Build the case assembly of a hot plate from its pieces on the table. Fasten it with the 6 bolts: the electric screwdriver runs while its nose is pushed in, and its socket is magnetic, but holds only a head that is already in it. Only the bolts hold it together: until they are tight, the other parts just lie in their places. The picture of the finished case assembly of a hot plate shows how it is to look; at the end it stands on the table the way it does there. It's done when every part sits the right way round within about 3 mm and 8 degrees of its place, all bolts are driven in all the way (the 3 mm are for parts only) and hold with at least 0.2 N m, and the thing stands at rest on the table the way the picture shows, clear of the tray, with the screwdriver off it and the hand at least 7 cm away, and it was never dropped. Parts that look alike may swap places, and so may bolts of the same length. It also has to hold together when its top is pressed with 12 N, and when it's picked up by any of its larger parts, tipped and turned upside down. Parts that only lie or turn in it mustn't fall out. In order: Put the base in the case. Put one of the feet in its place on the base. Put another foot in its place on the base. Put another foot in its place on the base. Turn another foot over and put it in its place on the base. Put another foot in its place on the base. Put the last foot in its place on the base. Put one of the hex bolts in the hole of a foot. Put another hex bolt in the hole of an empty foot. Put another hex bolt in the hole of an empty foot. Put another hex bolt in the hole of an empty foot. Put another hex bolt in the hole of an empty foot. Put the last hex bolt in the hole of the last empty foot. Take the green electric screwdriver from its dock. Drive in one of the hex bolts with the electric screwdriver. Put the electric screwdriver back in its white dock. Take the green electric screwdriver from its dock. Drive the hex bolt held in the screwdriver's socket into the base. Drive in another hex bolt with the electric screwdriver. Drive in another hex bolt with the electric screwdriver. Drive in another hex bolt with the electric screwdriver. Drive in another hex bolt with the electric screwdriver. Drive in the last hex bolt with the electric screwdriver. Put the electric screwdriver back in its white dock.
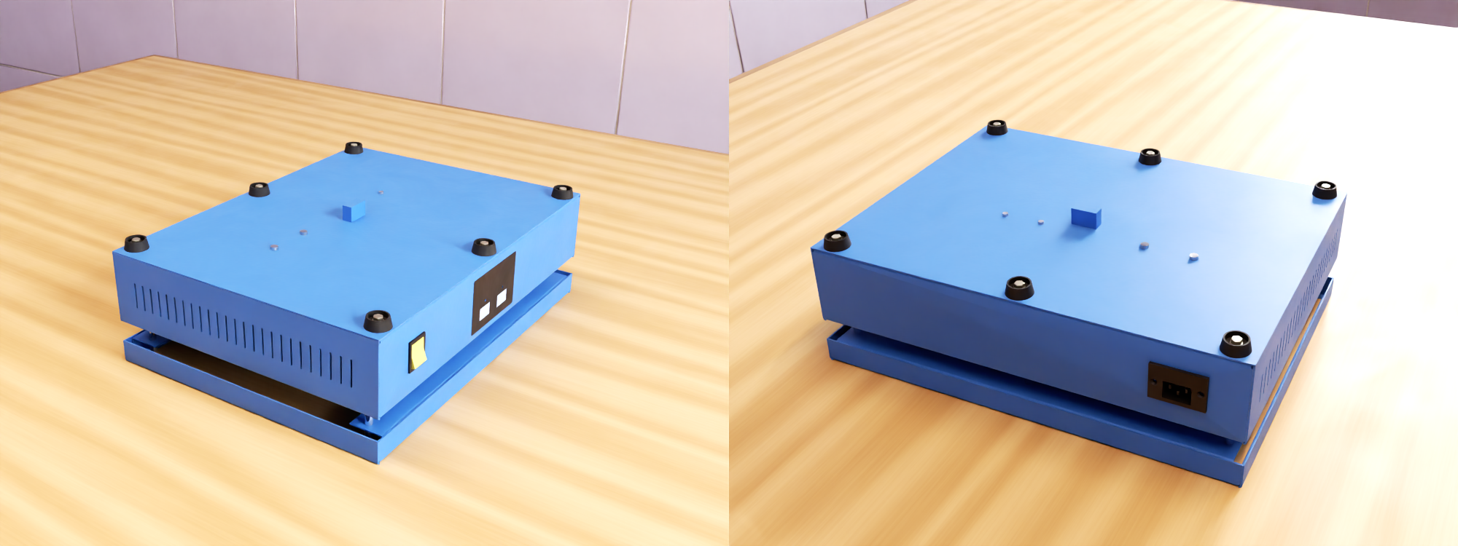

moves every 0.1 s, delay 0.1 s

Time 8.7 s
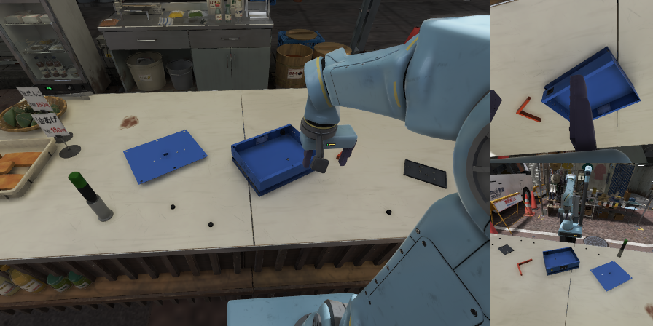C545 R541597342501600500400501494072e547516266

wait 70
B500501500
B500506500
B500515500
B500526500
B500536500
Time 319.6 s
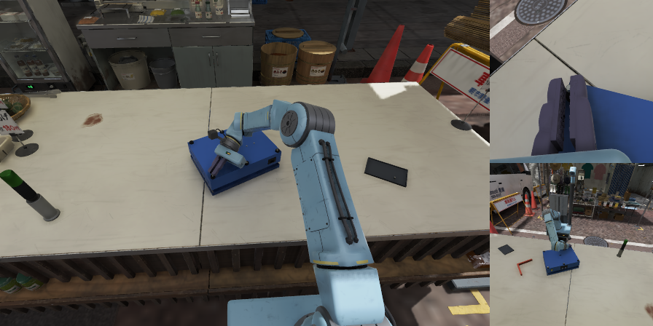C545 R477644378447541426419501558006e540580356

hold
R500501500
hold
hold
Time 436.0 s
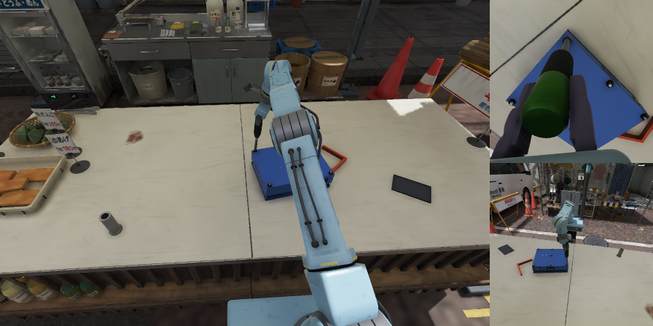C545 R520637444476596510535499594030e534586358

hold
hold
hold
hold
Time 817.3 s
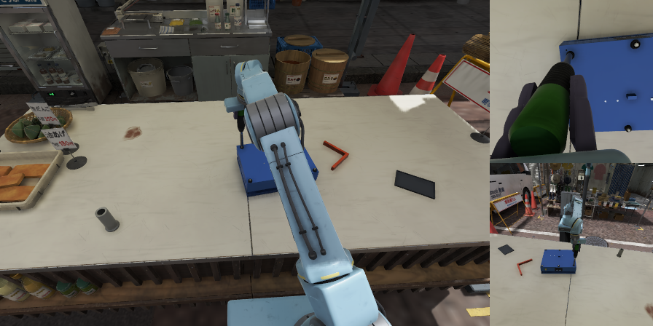C545 R504632442491595531595499531030e519570346

hold
hold
hold
hold
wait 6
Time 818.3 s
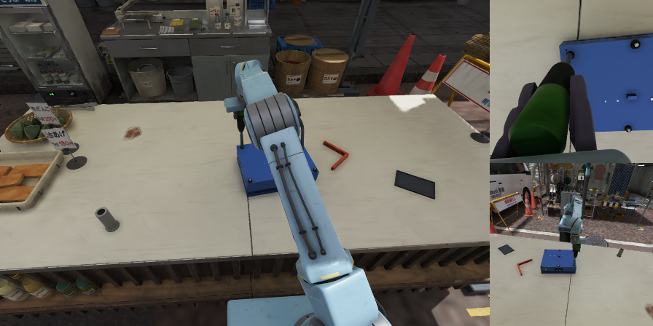C545 R504632442491595531595499531030e519570346

hold
hold
hold
hold
hold
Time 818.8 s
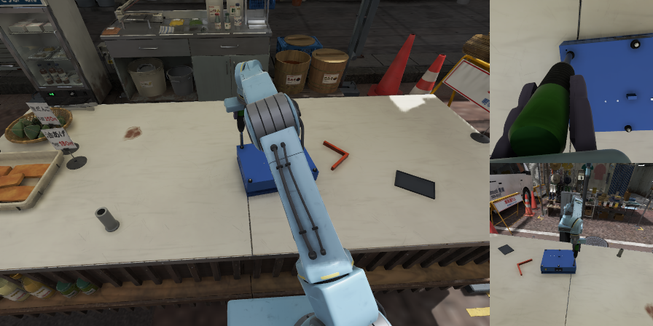C545 R504632442491595531595499531030e519570346

hold
hold
hold
hold
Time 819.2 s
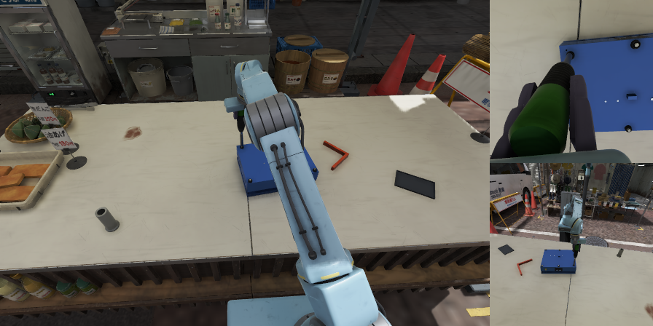C545 R504632442491595531595499531030e519570346

hold
hold
hold
hold
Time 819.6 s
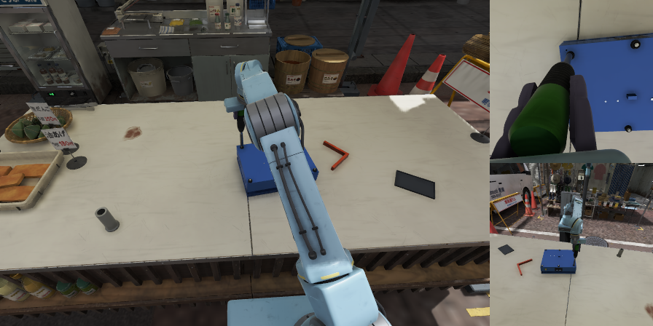C545 R504632442491595531595499531030e519570346

hold
hold
hold
hold
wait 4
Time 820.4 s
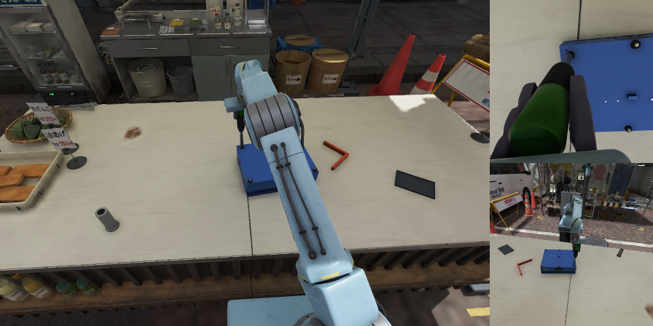C545 R504632442491595531595499531030e519570346

hold
hold
hold
hold
hold
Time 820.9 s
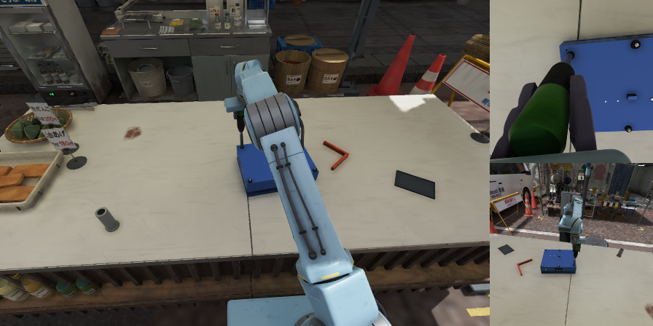C545 R504632442491595531595499531030e519570346

hold
hold
hold
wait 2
R500499499
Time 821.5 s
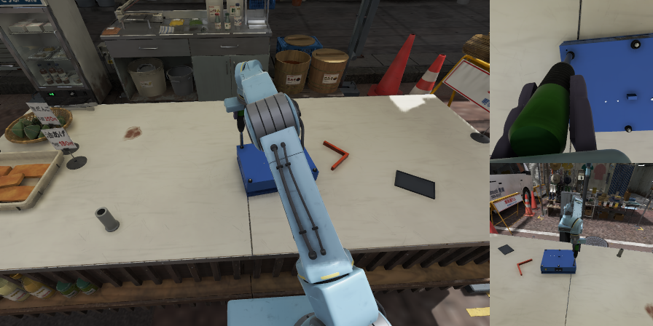C545 R504632442491595531595499531030e519570346

R502499498500500500500
R502499498
R502498498
hold
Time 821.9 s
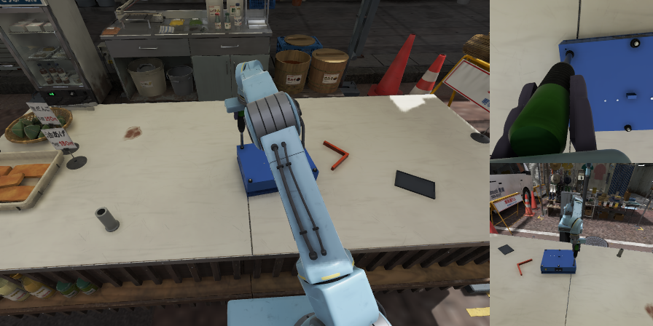C545 R505632441491595531595499531030e519569346

hold
R500500500
hold
hold
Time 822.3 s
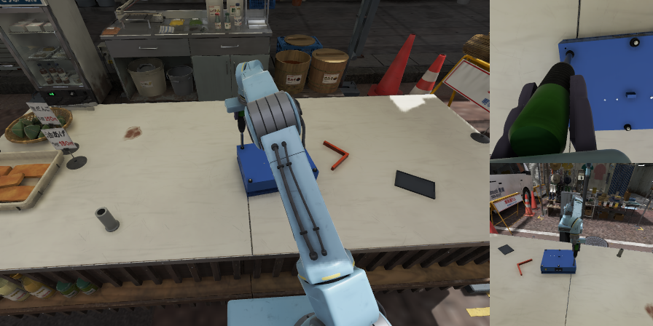C545 R505632441491595531595499531030e519568346

hold
hold
hold
hold
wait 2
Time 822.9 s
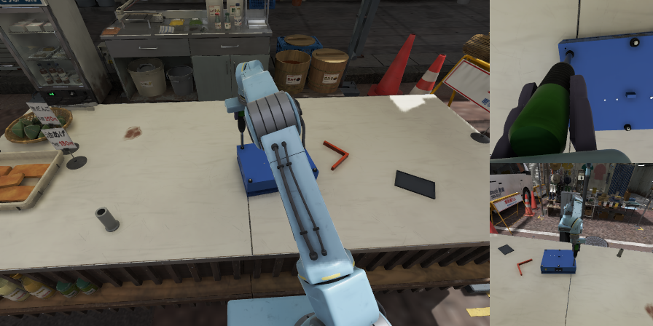C545 R505632441491595531595499531030e519568346

hold
hold
hold
hold
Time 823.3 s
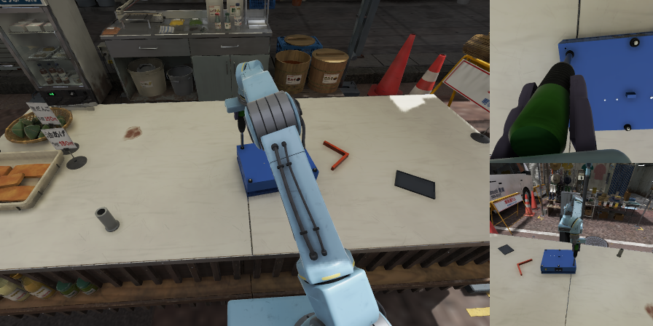C545 R505632441491595531595499531030e519568346

R501499499
R501499498501500501500
R502499497502500502500
R502499497502500502500
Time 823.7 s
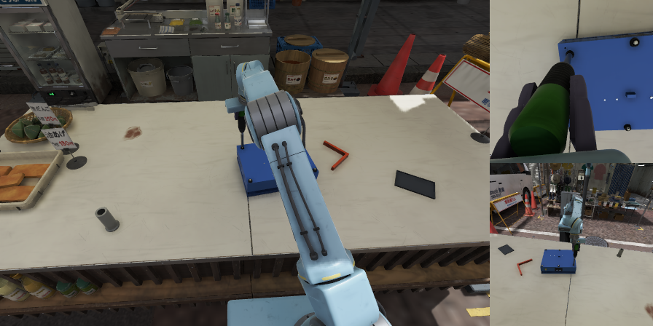C545 R505632441490594532595499531030e519566345

R502499497501500502500
R502499498501500502500
R503499498502500502500
R503500498502500502500
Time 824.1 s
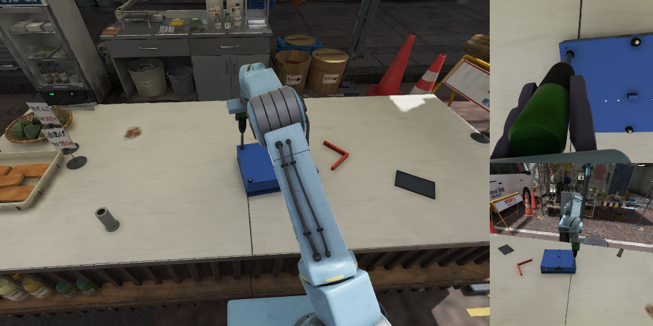C545 R506632440488593534595501532030e521564343

R502500497
R502499497501500502500
R502499497502500502500
R502500497502500502500
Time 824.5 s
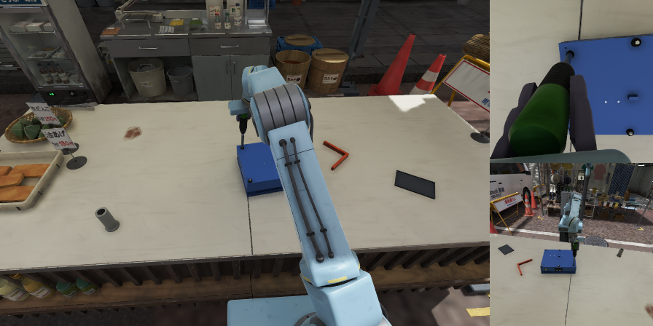C545 R507632439485592536595503532030e522561342

R502500498
R502499498501500501500
R503499498502500502500
R503499497502500502500
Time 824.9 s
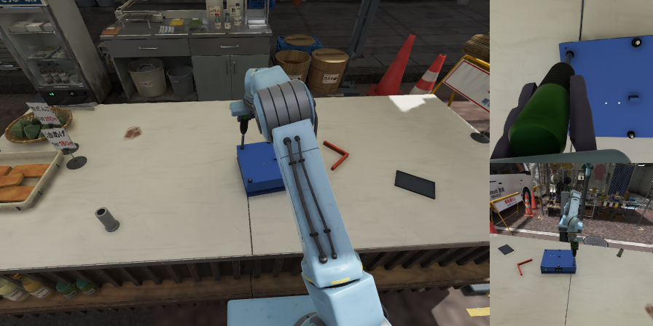C545 R508632438483591538595504532030e523559341

R503500498502500502500
R502500498
R502499498501500502500
R503499497502500502500
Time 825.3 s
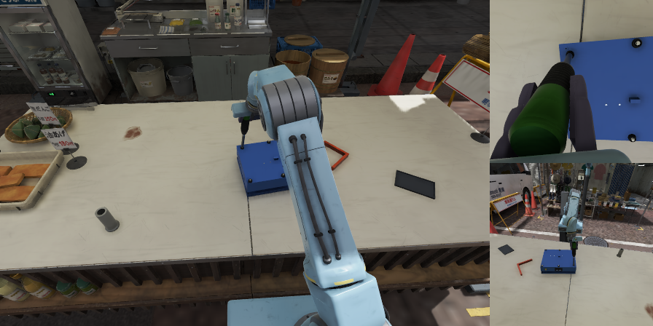C545 R509633437481589541595506532030e525557340

R503499498502500502500
R502500497501500502500
R502500498501500502500
R502499497502500502500
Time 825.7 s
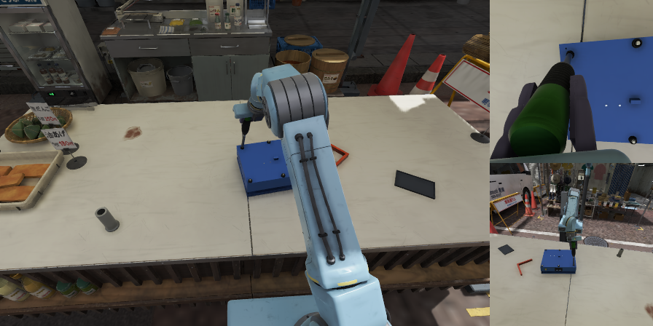C545 R510633436478588543594508532030e528555339

R502499497502500502500
R502500497
R503501498501500501500
R502500498502500502500
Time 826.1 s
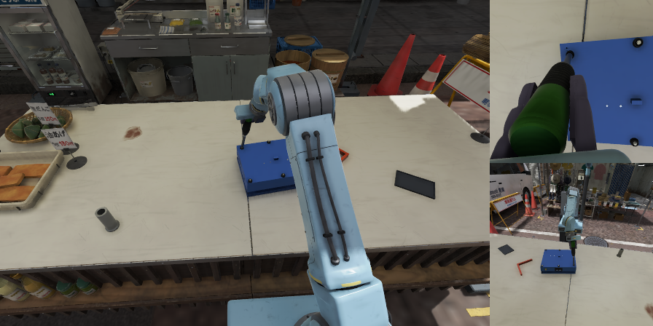C545 R511633435477586545594509532030e530554339

R502499497502500502500
R502500498502500502500
R501500498502500502500
R502500497501500502500
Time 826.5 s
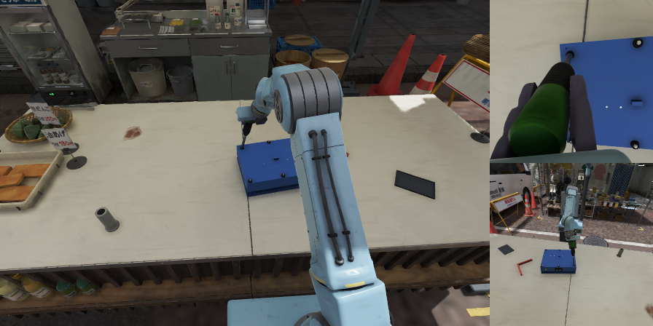C545 R511634434474584547594511533030e532552338

R502500498501500501500
hold
hold
R500499499
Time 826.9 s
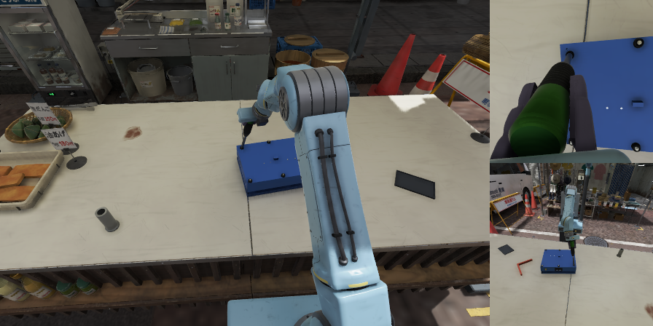C545 R512634434473583548594511533030e534552338

hold
hold
hold
hold
hold
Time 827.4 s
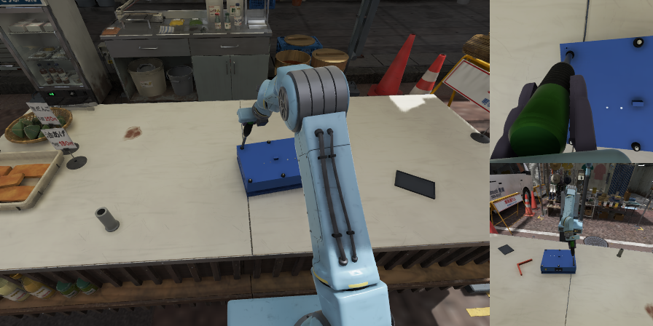C545 R512634433473583548594511533030e533552338

hold
hold
hold
hold
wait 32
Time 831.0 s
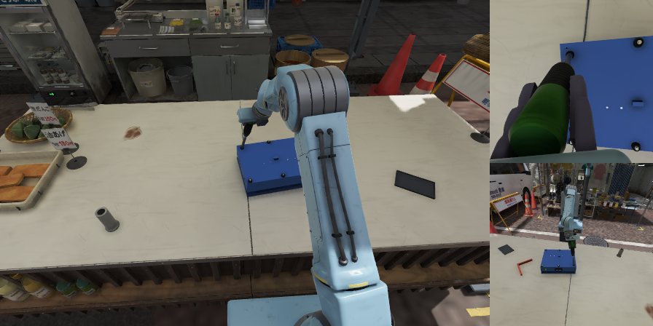C545 R512634433473583548594511533030e533552338

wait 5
R499499501
hold
R499500501
R499500502
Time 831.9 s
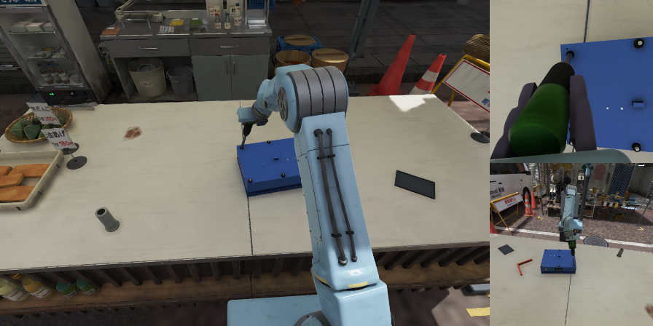C545 R512634434473583548594511533030e533552338

hold
R498499502
R498499502
R499499502
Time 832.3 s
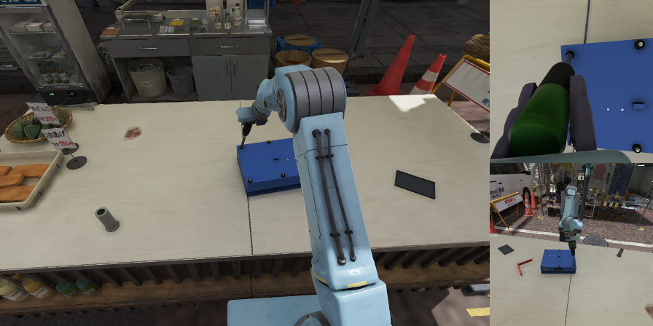C545 R511634435473583548594511533030e532553338

hold
hold
hold
hold
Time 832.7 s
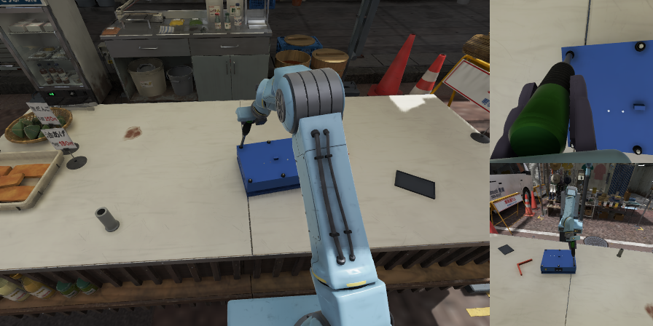C545 R511634435473583548594511533030e532553339

hold
hold
hold
hold
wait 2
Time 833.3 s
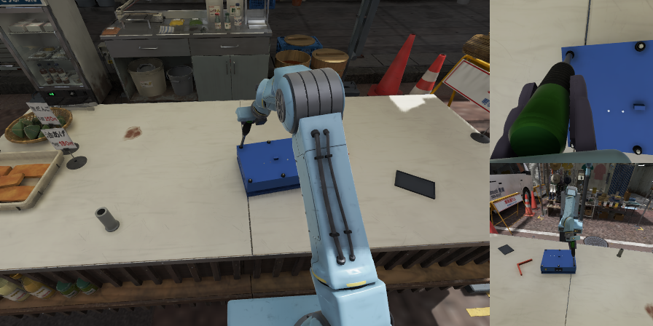C545 R511634435473583548594511533030e532553338

hold
hold
hold
hold
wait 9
